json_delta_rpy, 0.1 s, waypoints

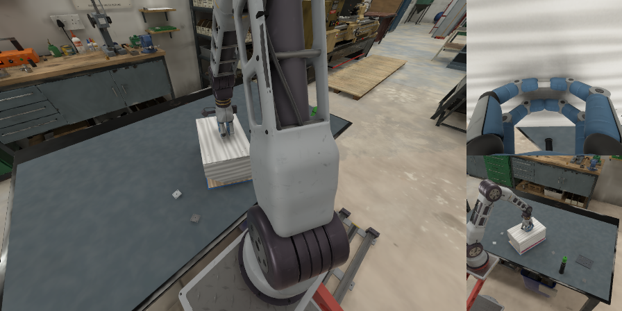R 737 -212 163, -1 -4 -100, 90 -44 1, 12, tips 18 -14 130, 18 14 131, -18 6 130, -18 -6 130. Base. Camera 275 138 619, 53 -45 -72, -65 -76 0

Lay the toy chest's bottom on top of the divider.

{"arm": {"position": {"x": -0.8, "y": 0.7, "z": 5.6}, "rotation": {"roll": 0.5, "pitch": -0.4, "yaw": 0.0}, "grip": 0.00, "thumb": {"thumb_x": 0.0, "thumb_y": 7.9, "thumb_z": -4.8}, "index": {"index_x": 0.0, "index_y": -11.2, "index_z": -5.9}, "middle": {"middle_x": 0.0, "middle_y": -9.1, "middle_z": -5.8}, "ring": {"ring_x": 0.0, "ring_y": 9.1, "ring_z": -5.8}}, "base": {"forward": 0.0, "left": 0.2, "turn_left": 0.0}}
